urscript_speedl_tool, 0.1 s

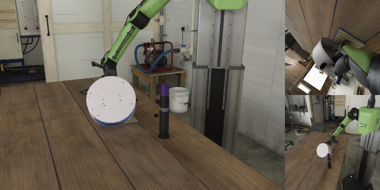R -152 324 1235, 19 -36 -91, 5 93 -35, 0, tips 16 45 121, 23 57 125, 8 57 124, -10 43 56. Base. Camera 508, 0 31 95, 100 1 0

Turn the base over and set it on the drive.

speedl(in_tool([-0.020, -0.009, -0.068, 0.00, 0.04, 0.02]), a=5)
rq_move(255)
set_thumb([0.000, 0.000, 0.000])
set_index([-0.006, -0.011, 0.007])
set_middle([0.000, 0.000, 0.000])
set_ring([0.000, 0.000, 0.000])
set_base([0.000, 0.000, 0.00])
